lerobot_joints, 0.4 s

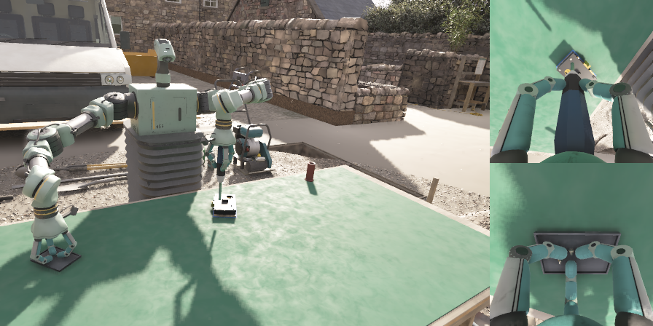R joints 72 53 -76 56 -129 100 143, 558 -503 3, 0 1 -100, 99 17 0, 16, tips 0 -16 133, 14 8 133, -14 8 133. L joints 110 18 -103 85 -102 103 -99, 526 61 210, -2 1 -100, -65 -76 1, 26, tips 0 22 144, 17 -8 144, -19 -10 144. Torso joints 284. Base. Camera 1522 -455 650, -80 49 -35, 50 86 7
{"right_j1.pos": 71.7, "right_j2.pos": 52.5, "right_j3.pos": -75.9, "right_j4.pos": 56.5, "right_j5.pos": -129.4, "right_j6.pos": 100.0, "right_j7.pos": 142.6, "right_grip.pos": 11, "right_thumb_x.pos": 0.0, "right_thumb_y.pos": -15.9, "right_thumb_z.pos": 132.5, "right_index_x.pos": 14.1, "right_index_y.pos": 7.5, "right_index_z.pos": 132.8, "right_middle_x.pos": -14.2, "right_middle_y.pos": 7.7, "right_middle_z.pos": 132.7, "left_j1.pos": 109.8, "left_j2.pos": 17.6, "left_j3.pos": -103.3, "left_j4.pos": 85.0, "left_j5.pos": -102.4, "left_j6.pos": 103.4, "left_j7.pos": -98.9, "left_grip.pos": 18, "left_thumb_x.pos": 0.0, "left_thumb_y.pos": 22.1, "left_thumb_z.pos": 143.8, "left_index_x.pos": 16.9, "left_index_y.pos": -8.2, "left_index_z.pos": 143.6, "left_middle_x.pos": -18.9, "left_middle_y.pos": -10.5, "left_middle_z.pos": 144.2, "t1.pos": 284.4, "forward.pos": 0.0, "left.pos": 0.0, "turn_left.pos": 0.0}

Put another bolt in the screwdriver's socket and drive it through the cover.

{"right_j1.pos": 71.2, "right_j2.pos": 52.1, "right_j3.pos": -75.8, "right_j4.pos": 55.7, "right_j5.pos": -129.2, "right_j6.pos": 99.4, "right_j7.pos": 142.2, "right_grip.pos": 12, "right_thumb_x.pos": 0.0, "right_thumb_y.pos": -16.2, "right_thumb_z.pos": 133.0, "right_index_x.pos": 14.3, "right_index_y.pos": 7.6, "right_index_z.pos": 132.9, "right_middle_x.pos": -13.3, "right_middle_y.pos": 8.1, "right_middle_z.pos": 133.1, "left_j1.pos": 109.9, "left_j2.pos": 17.4, "left_j3.pos": -103.3, "left_j4.pos": 84.7, "left_j5.pos": -102.4, "left_j6.pos": 103.6, "left_j7.pos": -99.1, "left_grip.pos": 8, "left_thumb_x.pos": 0.0, "left_thumb_y.pos": -2.2, "left_thumb_z.pos": 130.5, "left_index_x.pos": -16.0, "left_index_y.pos": 7.8, "left_index_z.pos": 118.5, "left_middle_x.pos": 14.8, "left_middle_y.pos": 7.8, "left_middle_z.pos": 116.3, "t1.pos": 284.3, "forward.pos": 0.0, "left.pos": 0.1, "turn_left.pos": 0.0}
